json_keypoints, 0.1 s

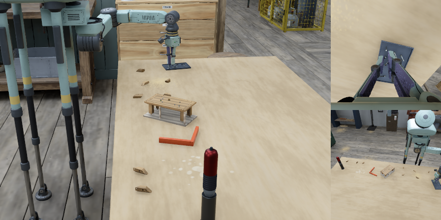R 652 238 46, 0 0 -100, -38 92 0, 10. Base. Camera 429 -2030 760, 7 91 -41, 100 -8 0
{"arm": {"points": [652.1, 237.9, 166.3, 657.6, 224.3, 46.3, 646.2, 252.1, 46.3]}, "base": [0.0, 0.0, 0.000]}

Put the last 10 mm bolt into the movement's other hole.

{"arm": {"points": [644.4, 235.6, 152.3, 650.0, 222.0, 32.3, 638.4, 249.6, 32.3]}, "base": [-0.1, -0.1, 0.000]}
